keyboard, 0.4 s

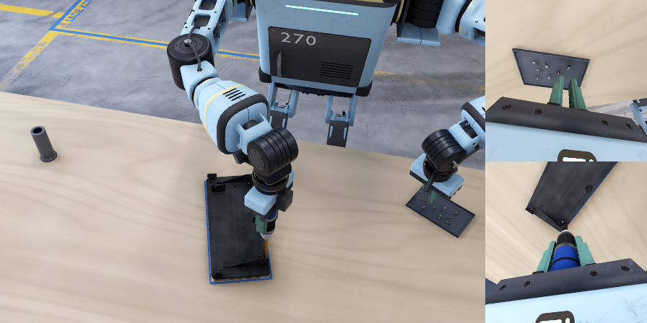R 57 792 582, 0 100 -1, 56 1 83, 35. L 485 909 748, 20 97 17, -65 0 76, 12. Base. Camera 959, 0 72 69, 100 -1 0

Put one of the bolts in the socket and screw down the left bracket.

R> a2 f2 x10
